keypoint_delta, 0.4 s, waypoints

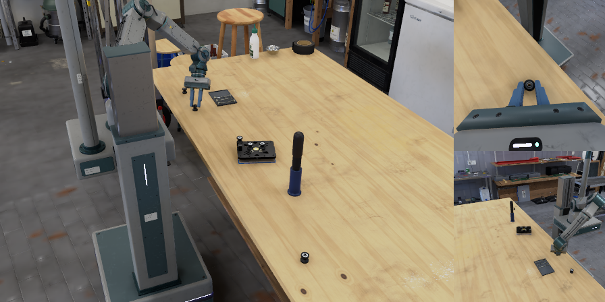R -154 976 1924, -11 82 -56, -98 0 20, 22. Base. Camera 1006, -1 54 84, 100 1 0

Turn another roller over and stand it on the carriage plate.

R508469485479510519522509510 B500500500
